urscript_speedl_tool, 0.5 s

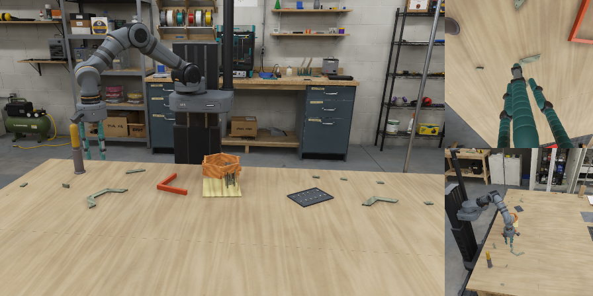R -470 444 1183, 0 100 0, 91 0 42, 49. Base. Camera 595, 0 33 94, 100 0 0

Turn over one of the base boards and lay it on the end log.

speedl(in_tool([-0.001, 0.000, 0.140, 0.00, 0.00, 0.00]), a=5)
rq_move(158)
set_base([0.000, 0.000, 0.000])
